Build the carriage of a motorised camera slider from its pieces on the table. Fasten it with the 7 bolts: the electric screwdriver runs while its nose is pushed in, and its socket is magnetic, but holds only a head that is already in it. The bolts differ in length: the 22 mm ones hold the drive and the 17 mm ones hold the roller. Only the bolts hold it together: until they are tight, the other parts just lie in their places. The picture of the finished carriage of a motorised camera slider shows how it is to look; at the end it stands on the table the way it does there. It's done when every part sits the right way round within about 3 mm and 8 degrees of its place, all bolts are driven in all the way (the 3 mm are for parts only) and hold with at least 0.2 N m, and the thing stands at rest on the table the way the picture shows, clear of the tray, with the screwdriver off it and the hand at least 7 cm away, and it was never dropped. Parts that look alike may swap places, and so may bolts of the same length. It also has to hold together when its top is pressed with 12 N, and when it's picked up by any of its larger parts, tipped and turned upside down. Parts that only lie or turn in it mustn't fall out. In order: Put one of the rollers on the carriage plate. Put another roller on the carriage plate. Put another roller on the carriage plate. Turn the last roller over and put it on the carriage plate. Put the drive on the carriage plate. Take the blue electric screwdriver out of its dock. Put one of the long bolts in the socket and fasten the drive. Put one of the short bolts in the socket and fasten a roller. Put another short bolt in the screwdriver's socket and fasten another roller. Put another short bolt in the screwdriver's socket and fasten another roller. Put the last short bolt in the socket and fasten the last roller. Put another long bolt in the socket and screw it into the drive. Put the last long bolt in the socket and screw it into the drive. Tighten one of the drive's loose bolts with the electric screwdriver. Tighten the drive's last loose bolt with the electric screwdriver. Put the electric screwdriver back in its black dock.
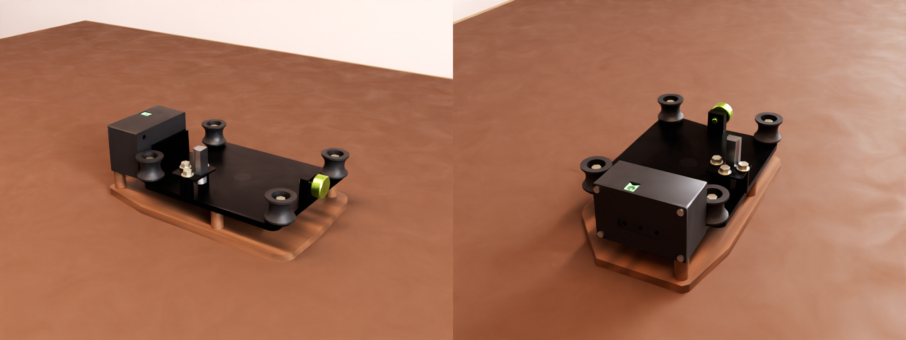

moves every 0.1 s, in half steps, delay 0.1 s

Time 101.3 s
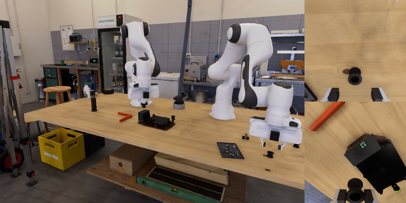C514 R490581550500600500592500540027e469457640 L639601452500600500587500451050e635471537

R499530498
L500500500
hold
hold
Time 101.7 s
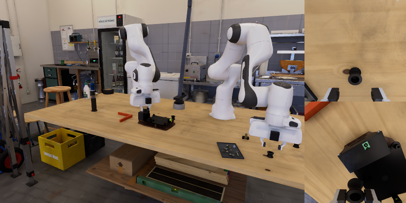C514 R491588550500600500589500546027e467460635 L639601452500600500587500451050e635471537

hold
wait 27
R500504500 L500502500500500500494
R499516498 L499512498
R500528500 L499522498
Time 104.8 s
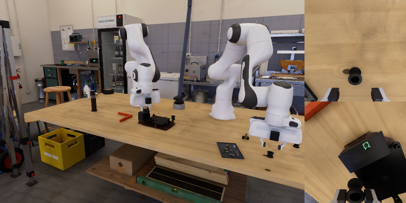C514 R491588550500600499589501546027e467460635 L639601452500600500587500451050e635471537

R500538500 L500528500500500500505
R501538502 L499526498
R497532505 L500526500
R497522505 L501520502500500500460
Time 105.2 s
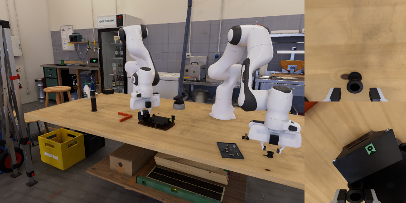C514 R491595550500600500589500546027e466463630 L639606452500600500587500451044e635474534

R497518505 L501510502500500500460
R499518503 L500504500500500500460
R501514502
L500500500500500500470
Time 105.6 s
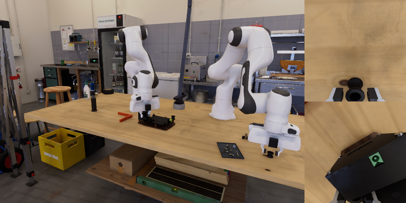C514 R491599551500600500589501546027e466465627 L639609452500600500587500451030e635475532

hold
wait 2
R499500498
hold
hold
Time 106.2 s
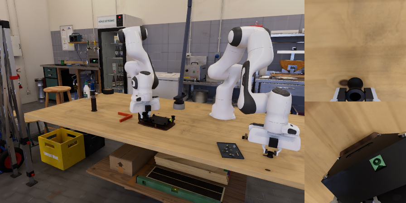C514 R491600551500600499589501546027e466466627 L639609452500600501587500451027e635475532

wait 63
R500500500500500500514
R500500500500500500508
hold
hold
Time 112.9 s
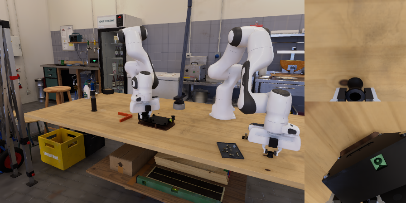C514 R491600551500600500589501546036e466466627 L639609452500600500587500451027e635475532

R501496502 L500496500
R501482502 L500480500
R498462501 L498458501
R496438499500504500500 L493432504500502500500
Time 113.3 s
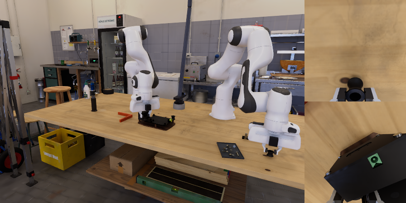C514 R491598551500600499589501546035e466465628 L639607452500600500587500451027e635474533

R486426502500512500500 L485414511500506500500
R463436510500532500500 L474402519500510500500
R438456522502552499515 L465400523502514499500
R427472527501564497500 L460400525502516499500
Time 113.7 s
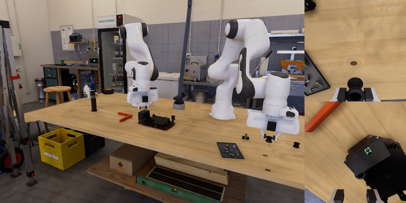C514 R485585552500600499595501531035e467458638 L635589455500600499585500447027e634465544

R426478532500568500500 L458404526502518499500
R425480536500568500500 L449412533502518499500
R428480537500566500500 L439424540502518499500
R429482539502566499500 L428440550500520500500
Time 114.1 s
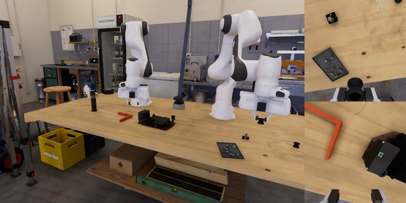C514 R470580559500600499598499482050e468453648 L625569461500600500577500437027e631455559

R432482543502566499500 L421460556500520500500
R430480545500568500500 L413478563502518499500
R433480546501568502500 L412492566502516499500
R435480548503566501500 L409498564503516501500
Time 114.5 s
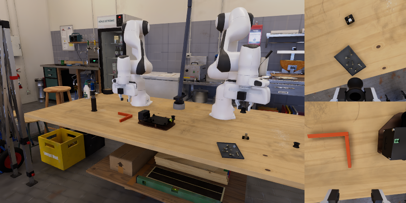C514 R455576568501600499578499437050e469450656 L608562473501600500568499427027e628450572

R440478550502564499500 L409498562501518502500
R443480553500566500500 L409498562500518500500
R445480553501564502500 L407498563500516500500
R452482549503558501500 L408498560502516499500
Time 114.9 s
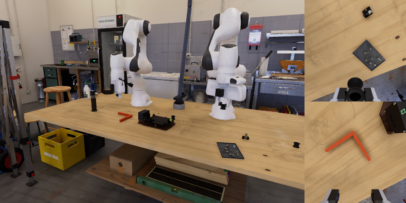C514 R442572579500600499539499408050e472448666 L589561486501600499558499419027e626449580

R461484544502548499500 L410498560503516501500
R471488534500536500500 L412498559501518502500
R480492523500524500500 L412500561501518502500
R491496511 L413502563500516500500
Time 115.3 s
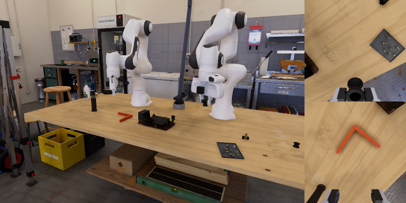C514 R435569587501600499507499400050e475448673 L570561499500600500548500412027e623448585

L411502564500516500500
R500500500501500502500 L411502564500516500500
L412506561503516501500
L412514559501518502500
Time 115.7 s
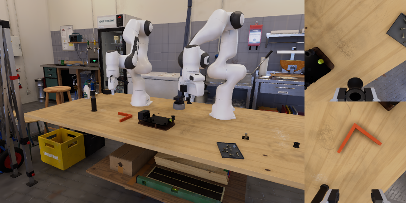C514 R434568588500600500504500400050e476448674 L551562512501600500538499408027e621449586

L414526559500518500500
L421546554500518500500
L430564545501518502500
L441580540501518502500
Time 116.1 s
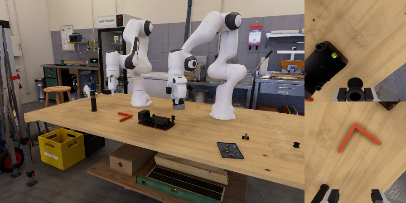C514 R434568588500600500504500400050e476448674 L533569523501600500526499403027e615451580

L450586535501516502500
L459582530501514502500
L469572522501510502500e462536445
L483556514501506502500
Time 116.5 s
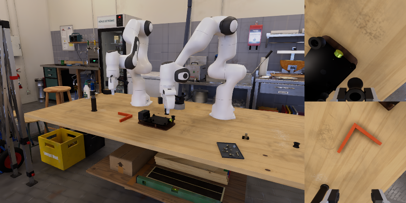C514 R434568588500600500504500400050e476448674 L524584530501600500516500401027e605457567

L495538504
L499518498
hold
hold
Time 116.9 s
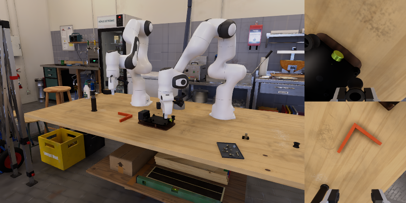C514 R434568588500600500504500400050e476448674 L522592531500600500513500401027e601461561

hold
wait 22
L500504500
L500516500
L501526502
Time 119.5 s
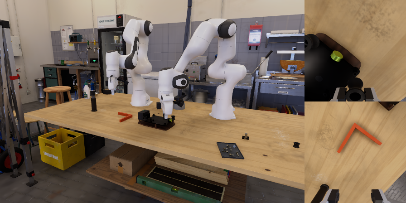C514 R434568588500600500504500400050e476448674 L522592531500600500513500401027e601462561

L501530502
L500526500
L500522500
L500514500
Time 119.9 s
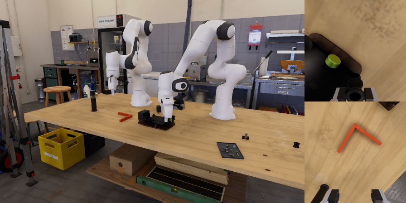C514 R434568588500600500504500400050e476448674 L522597531501600500513500401027e598464558

L500508500
L502506499
hold
L500500500
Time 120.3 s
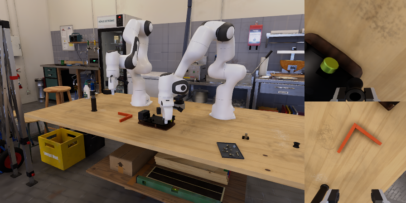C514 R434568588500600500504500400050e476448673 L522600531500600500513500401027e597466557

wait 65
L500500500500500500514
L500500500500500500508
hold
hold
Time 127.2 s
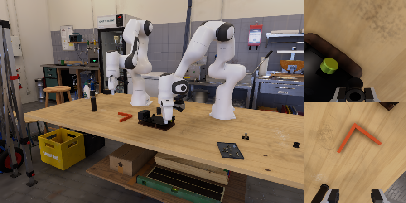C514 R434568588500600500504500400050e476448674 L522600531500600500513500401033e597466557

hold
hold
R506498494498502494494 L500490500
R515494483493506485500 L498472501
R533488466487510473500 L509454495500498500500
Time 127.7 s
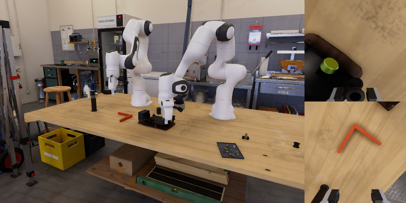C514 R434568588501600499503499400050e476448673 L522600531501600500513500401035e597465557

R551482450480514458505 L528444489500494500500
R565478442477518446500 L555452481500490500500
R572476442475520441500 L581474472500486500500
R577476444476518438500 L601498466499484498515
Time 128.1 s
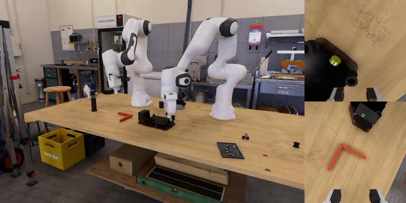C514 R444565579527595486491488401044e473448672 L527589529500600500517500401035e604459563

R579472446480518437500 L604506463500482500500
R582472449481516435500 L602506464502482499500
R583472451481514433500 L602504464502482499500
R583476457483512432500 L602502466499482498500
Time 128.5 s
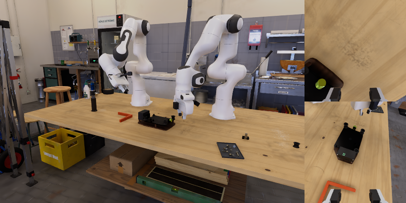C514 R461560568562572468471482406044e470448667 L549589522500600500529500404049e612454568

R585476458485510431500 L604502465499482498500
R587474462487510431500 L604502465499482498500
R584474467487506431500 L602502466500482500500
R579476471488504441500 L602502464500482500500
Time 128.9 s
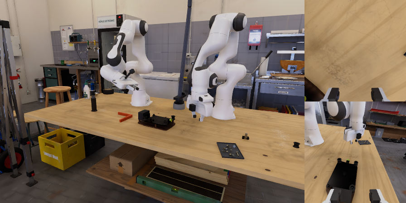C514 R479555559584532456457490410044e466450657 L570590515500600500541500409050e618452572

R573484473493502456500 L602504464499482498500
R562490476496500474500 L602504464499482498500
R544496480498500488500 L602506466499482498500
R525498486 L602504464500482500500
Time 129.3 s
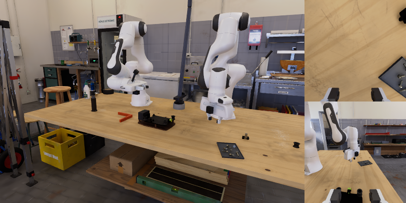C514 R493551554588503453453499412044e464454648 L589591509500600500551500414050e623451572

R513500494 L604504463500482500500
L605504461499482498500
R501500502 L606506463499480498500
L606508463499480498500
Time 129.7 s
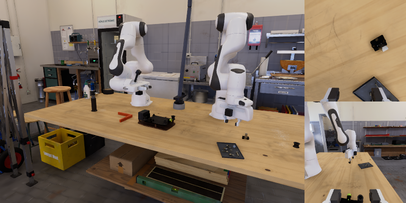C514 R498551551588500453453500412044e465454646 L614592500500600500563500422050e628451569

L608506464500482500500
L606506464500482500500
L604506465499482498500
L601508466499482498500
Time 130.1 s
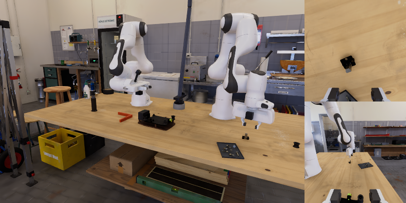C514 R498551552588500453453500412044e465454646 L634593494499600500571501430050e634453564

L600506464499482498500
L602502464499482498500
L606502464500482500500
L606502464500482500500e540520473
